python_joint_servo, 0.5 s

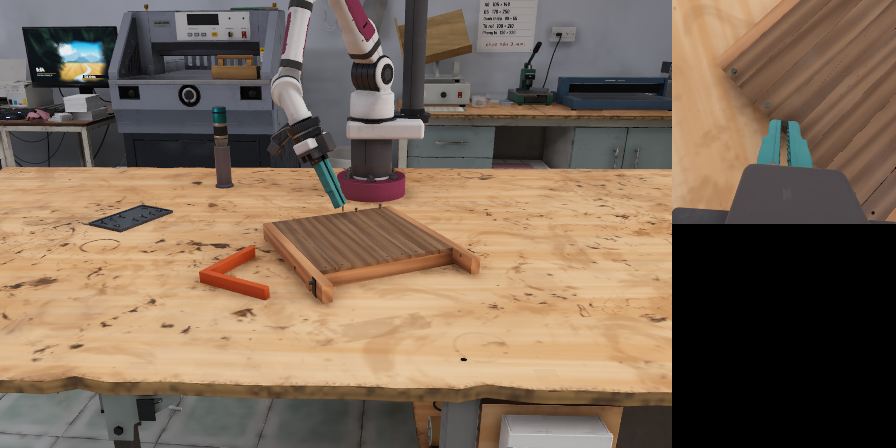R joints 38 30 133 37 41 -158, 263 -71 58, 15 42 -89, 91 -41 -4, 6. Camera 1349 -32 384, -94 -4 -33, -4 100 -1
arm.servo_j([0.657, 0.526, 2.324, 0.649, 0.716, -2.753])
arm.gripper.move(0.006)

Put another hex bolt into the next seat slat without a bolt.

arm.servo_j([0.651, 0.541, 2.325, 0.676, 0.701, -2.770])
